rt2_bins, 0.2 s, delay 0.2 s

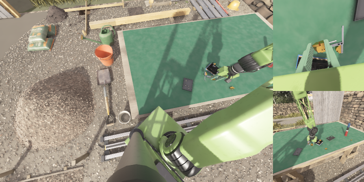R 682 58 51, -4 14 -99, -51 85 14, 31. Base. Camera -21 234 713, 25 26 -93, 72 -69 0

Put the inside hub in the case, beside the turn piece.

0 128 128 128 128 128 128 255 128 128 128
